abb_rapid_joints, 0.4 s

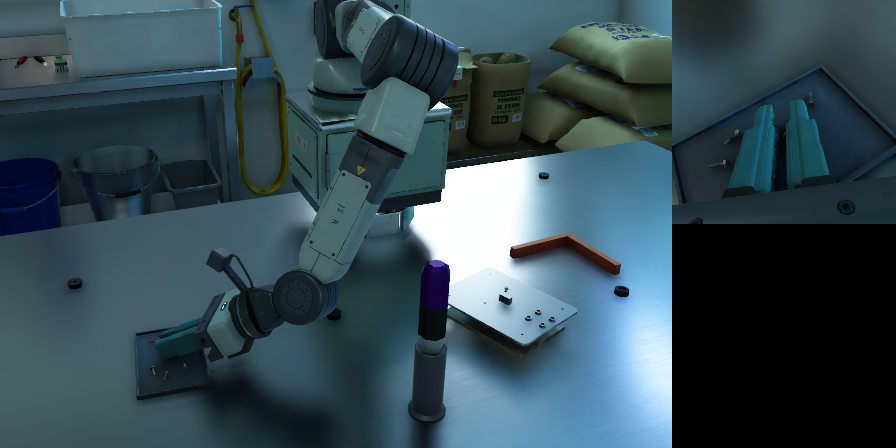R joints 7 83 -29 89 -54 42 -26, 330 -435 782, -42 -79 -44, -88 47 0, 11. Camera 1160 -483 1364, -84 30 -44, 34 94 -1
MoveAbsJ [7.1,82.6,-28.8,88.6,-54.4,42.2,-26.4], vmax, fine, tool0;
g_MoveTo 11.2;

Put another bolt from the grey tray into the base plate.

MoveAbsJ [7.1,83.0,-28.7,88.2,-54.3,42.3,-26.3], vmax, fine, tool0;
g_MoveTo 0.2;
